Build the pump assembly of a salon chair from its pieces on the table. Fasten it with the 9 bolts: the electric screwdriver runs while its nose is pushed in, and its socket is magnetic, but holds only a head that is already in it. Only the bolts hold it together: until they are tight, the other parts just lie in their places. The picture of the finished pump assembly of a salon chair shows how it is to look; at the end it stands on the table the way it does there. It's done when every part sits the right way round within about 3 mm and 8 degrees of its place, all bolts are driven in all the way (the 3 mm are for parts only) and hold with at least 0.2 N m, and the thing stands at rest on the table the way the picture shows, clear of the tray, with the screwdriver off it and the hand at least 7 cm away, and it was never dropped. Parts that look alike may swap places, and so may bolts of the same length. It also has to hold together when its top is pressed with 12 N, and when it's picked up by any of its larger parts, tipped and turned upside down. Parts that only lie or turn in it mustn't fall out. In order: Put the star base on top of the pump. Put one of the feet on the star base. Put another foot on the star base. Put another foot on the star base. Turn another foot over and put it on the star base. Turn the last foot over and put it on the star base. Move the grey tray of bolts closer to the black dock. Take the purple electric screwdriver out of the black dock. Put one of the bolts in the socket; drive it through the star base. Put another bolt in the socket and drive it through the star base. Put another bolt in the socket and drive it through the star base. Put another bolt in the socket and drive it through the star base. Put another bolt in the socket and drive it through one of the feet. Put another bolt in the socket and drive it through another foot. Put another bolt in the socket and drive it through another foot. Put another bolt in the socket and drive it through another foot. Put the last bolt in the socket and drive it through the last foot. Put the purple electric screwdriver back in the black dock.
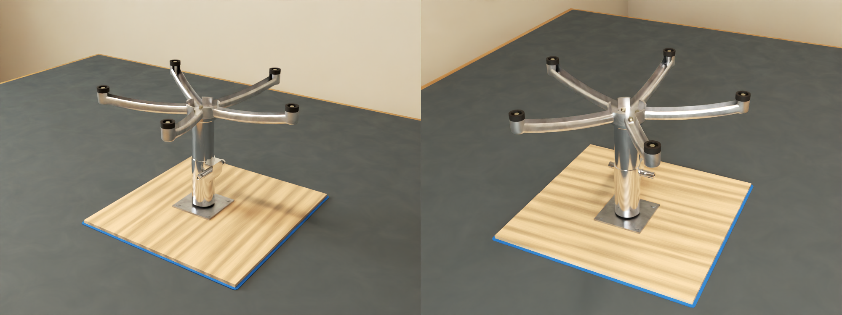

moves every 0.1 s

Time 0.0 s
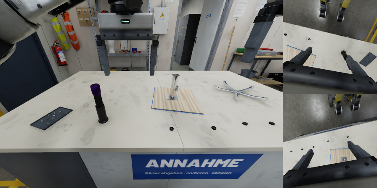C530 R578513310500600500400500498110e610482250 L497523318500600500400500498110e438501293 E500530

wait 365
E500504
E500523
E501550
E501571
E501573
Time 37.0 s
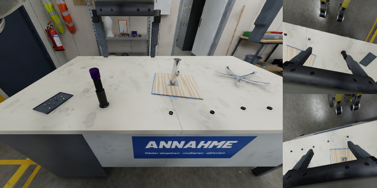C539 R579509310500600500400500499110e610479250 L498520319500600500400500499110e438497295 E500539

E501553
hold
hold
hold
hold
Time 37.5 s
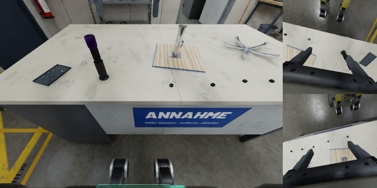C550 R579506312500600500400500499110e610475252 L498516321500600500400500499110e439493297 E500550

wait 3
R500499500 L500499500
R500496500 L500496500
R500490500e500490500 L500490500e500490500
R500484500e501482500 L500484500e499483501
R500480500e501478500 L500480500e499478501
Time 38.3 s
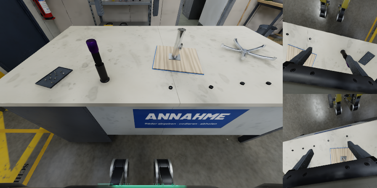C550 R579505312500600500400500499110e610476252 L498516321500600500400500500110e439495297 E500550

R500476500e501475500 L500476500e499475500
R500472500e501471500 L500471500e500471500
R500468500e501467500 L500468500e499467501
R500466500e503463500 L500467500e498465502
R500465500e506460500 L500466500e497464505
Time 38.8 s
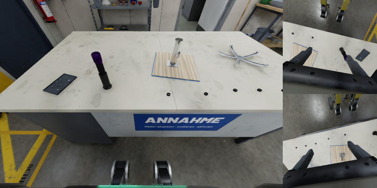C550 R579501312500600500400500499110e608474251 L498511321500600500400500500110e440491296 E500550

R500466500e509457501 L500466500e496463507
R500468500e511456501 L501468500e495462509
R500470500e514456501 L501470500e493464511
R500474500e516457502 L500474500e492467513
R499479501e518460502 L500478501e491470514
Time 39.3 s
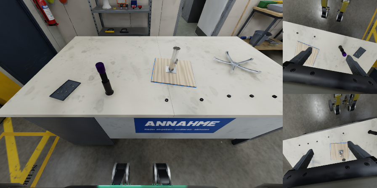C550 R579497312500600500400500499110e606472251 L498507321500600500400500500110e441488294 E500550

R500484501e518464502 L501483501e491475515
R500490501e518471501 L501489500e491482515
R500496500e516479501 Le492489513
R500499500e513486501 Le494494510
hold
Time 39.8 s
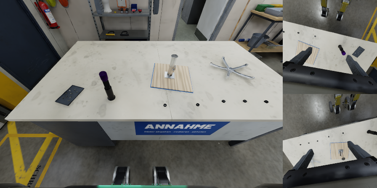C550 R579505312500600500400500499110e610475251 L498516321500600500400500499110e439493297 E500550

hold
hold
hold
hold
L500499500 B500500499
R502499499 L502499500 B500500494
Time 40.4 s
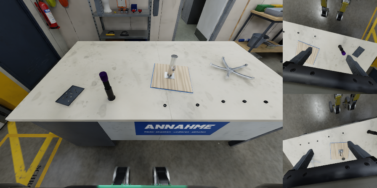C550 R579505312500600500400500499110e610475251 L498515321500600500400500499110e439493297 E500550

R505500496500501500500 L505500501500502500500 B500500486
R508500493500503500500 L509500501500503500500 B500500477
R510500491500504500500 L512500500500503500500 B500500470
R511500491500503500500 L513499500500503500500 B500500463
R510499491500503500500 L512499500500503500500 B500500456
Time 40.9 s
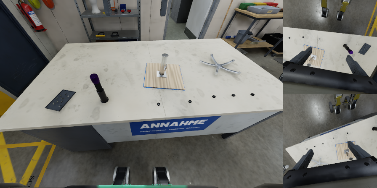C550 R584505308500600500400500504110e613476248 L503515322500600500400500504110e443493298 E500550

R510499491500503500500 L511500500500503500500 B500500449
R509500491500503500500 L511500500500503500500 B500500443
R509500492500503500500 L510500500500503500500 B500500438
R508500493500503500500 L509500499501503500500 B500500433
R506500493500503500500 L508500499501502500500 B500500429
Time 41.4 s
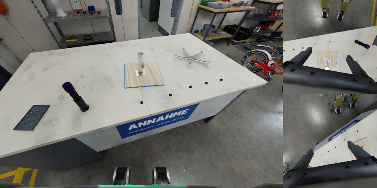C550 R589505304500600500400500510110e617479244 L509516322500600500401500510110e449492298 E500550

R505500493 L508499499500502500500 B500500425
R505499494500501500500 L506499500500502500500 B500500422
R505499496500502500500 L505500500 B500500420
R503500497 L504500500500501500500 B500500419
R502500497 L503500500 B500500419
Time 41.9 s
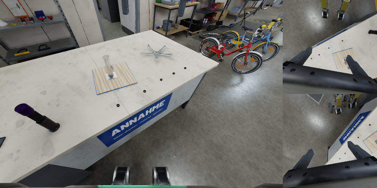C550 R591505301500600500401500513110e619481242 L512515322500600500401500513110e452492298 E500550

B500500419
B500500420
B500500422
R498500502 L498500500 B500500424
R497500503 L497500500 B500500427
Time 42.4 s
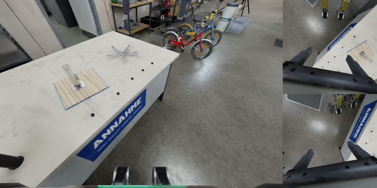C550 R591505301500600500401500513110e619481242 L512515322499600500401499513110e452492298 E500550

R496499504499499500500 L495500500500499500500 B500500431
R496499505500498500500 L494500500500498500500 B500500436
R495500505500498500500 L493500500500498499500 B500500442
R493500506500498500500 L492500500500498499500 B500500448
R492500507500497499500 L491500501500497500500 B500500453
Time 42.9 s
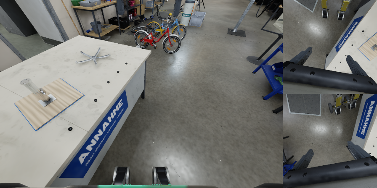C550 R589505304500600500401500510110e617479244 L509515322500600500401500510110e449493298 E500550

R492500507500497499500 L490500501500497500500 B500500460
R492500508500497500500 L490500500500497500500 B500500468
R491500509500497500500 L489500500500497500500 B500500475
R490500509500497500500 L488500500500497500500 B500500482
R489499509500497500500 L488500500500497500500 B500500490
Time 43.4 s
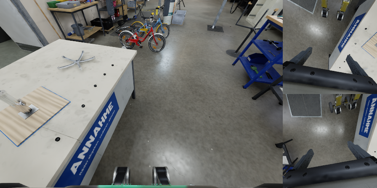C550 R584505308500600500400500504110e613476248 L503515322500600500400500504110e443493298 E500550

R489500509500497500500 L488500499500497500500 B503500497
R490500509500497500500 L488500499500497500500 B512500501
R493500507500497500500 L492500501500498500500 B525500501
R496501506 L496501503 B538500500
L499501502499499500500 B548500500
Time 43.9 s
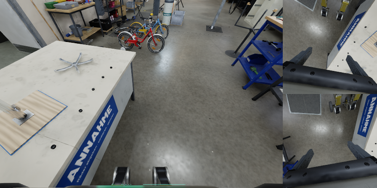C550 R579505312500600500400500499110e610475252 L498515321500600501400500500110e439494298 E500550

L500501501 B555500500
B559500500
B560500500
B557500500
B550500500
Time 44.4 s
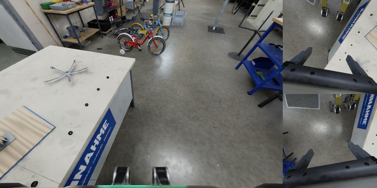C550 R579505312500600500400500499110e610474251 L498515321500600500400500499110e439494297 E500550

B540500500
B528500500
B514500500
hold
hold
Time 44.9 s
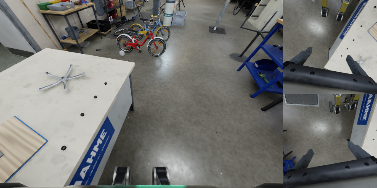C550 R579505312500600500400500499110e610474251 L498515321500600500400500499110e439494297 E500550

hold
hold
hold
hold
hold
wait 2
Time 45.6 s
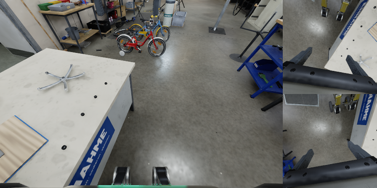C550 R579505312500600500400500499110e610474251 L498515321500600500400500499110e439494297 E500550

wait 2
R499500501 L499500500 B500500503
R497500502500499500500 L497500500500499500500 B501500510
R493500505500498500500 L493500499500498500500 B501500519
R490500508500497500500 L489500499500497500500e489498497 B501500526
R489500508500497500500 L487500499500497500500 B502500533
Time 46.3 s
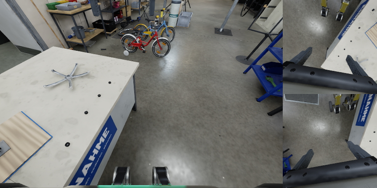C550 R577505314500600500400500497110e608474253 L495516321500600500400500496110e436494297 E500550

R489500507500497500500 L488500499500497500500 B503500541
R489500508500496500500 L489500499500496500500 B503500548
R489500508500496500500 L489500499500496500500 B503500554
R490500506500497500500 L489499498500497500500 B504500559
R491500506500498500500 L491500498500498500500e491498495 B505500564
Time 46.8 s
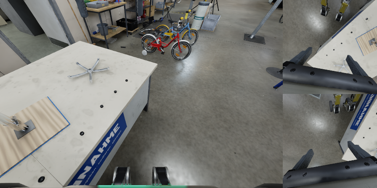C550 R571505318500600500400500490110e604472258 L489516320500600500400500490110e430494296 E500550

R492500506500498500500 L492500499500498500500 B505501569
R492500505500498500500 L492500499500498500500 B504501573
R492499504501498500500 L492500498500498500500 B504500576
R494500503501498500500 L494500498500498500500 B505500579
R497501503 L496500499 B506500581
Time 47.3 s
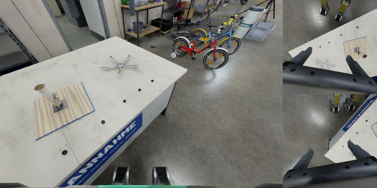C550 R567505321500600500401500486110e601471261 L485515319500600501401500486110e426493294 E500550

R497500503500499500500 L496500500499499500500 B506501581
R497500501 B505501581
L499500499 B505500581
B505500580
R502500500 L502500500 B505500578
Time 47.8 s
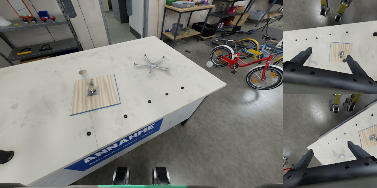C550 R566505321500600500401500485110e600471261 L484515319500600500401500485110e425494293 E500550

R502500499 L502500501 B505501575
R503499497500501500500 L503499501500501500500 B504501571
R505499496500502500500 L505500500500502500500 B504500567
R507500496500502500500 L506500500501502500500 B504500562
R508501496500502500500 L508500501501502500500 B504500557
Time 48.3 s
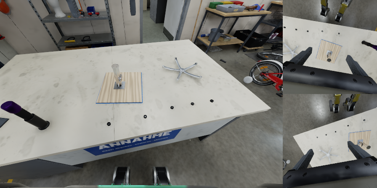C550 R568505320500600500401500487110e602471260 L486515319500600500401500487110e427494294 E500550

R507501496500502500500 L508500502500502500500 B503500551
R508500494500503500500 L508500502500502500500 B503500544
R510499493500503500500 L509500501500503500500 B503500537
R510500493500503500500 L511500501500503500500 B502500530
R510500493500503500500 L511500502500503501500 B501500523
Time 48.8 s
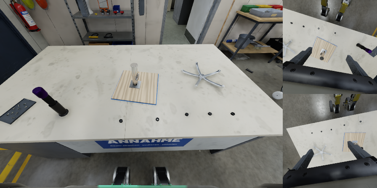C550 R573505317501600500400501493110e605472256 L491515320501600500400501492110e432493295 E500550

R511500492500503500500 L511499501500503501500 B501500515
R511500492500503500500 L512500501500503500500 B500500507
R511500492500503500500 L512500502500504500500
R509500492500503500500 L510500501500503500500
R506500495 L507500500
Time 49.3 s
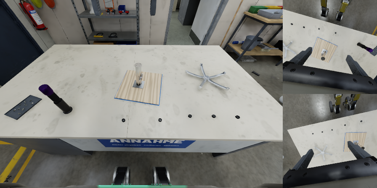C550 R578505312500600500400500498110e609474252 L497515321500600500400500498110e438493297 E500550

R503500499500501500500 L503500500500501500500
hold
R500500499 L500500500e501504503
hold
hold
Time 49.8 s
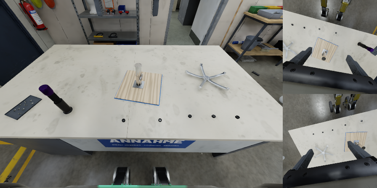C550 R579505312500600500400500499110e610474251 L498516321500600500400500499110e439494297 E500550

hold
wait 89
R501500500500501500500
R503500500500503500500
R507500499501506499500
R511501499502509499500
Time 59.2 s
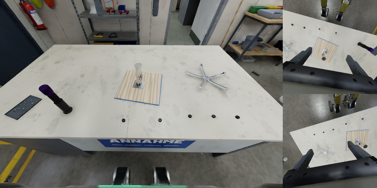C550 R581505312501600501400501506110e610475251 L498516321500600500400500499110e439494297 E500550

R515502498502513499500
R519502498502516498500
R522502497503519498500
R525503496504522498500
R528505495504525498500
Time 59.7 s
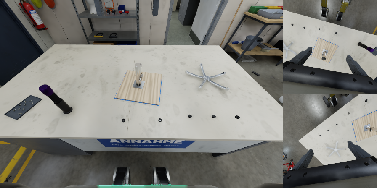C550 R593507310506600506409503541110e614477245 L498516321500600500400500499110e439494297 E500550

R531506494504527499500
R533507493504529499500
R534510491505531499500
R534512490505533499500e510511480
R534514490505535500500
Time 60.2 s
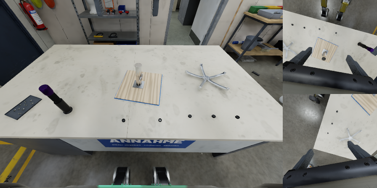C550 R612512306511599510448498585110e620482236 L498516321500600500400500499110e439494298 E500550

R534517489506536501500
R533520489506537501500
R531523490505537501500
R528526491506537502500
R525528492506537502500e512525489
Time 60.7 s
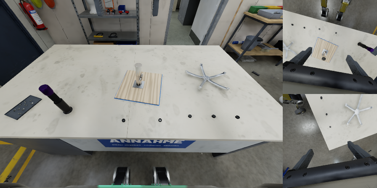C550 R629525300516598512516486598110e627492226 L498516321500600500400500499110e439494297 E500550

R522529494506536502500
R518531497506535502500e511525494
R513532499506535503500e511527497
R509532502506534503500e510527500
R506531505507532502500e508526502
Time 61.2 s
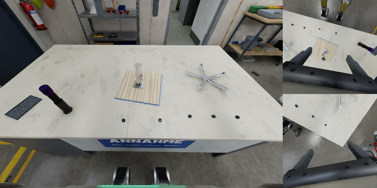C550 R637543300518598512573478565110e633507224 L498516321500600500400500499110e439494297 E500550

R502530508507531501500e507525504
R498529510507530501500e506524507
R494526513508528502500e505522509
R491523516509526502500e504520511
R488521517510525501500e504518513
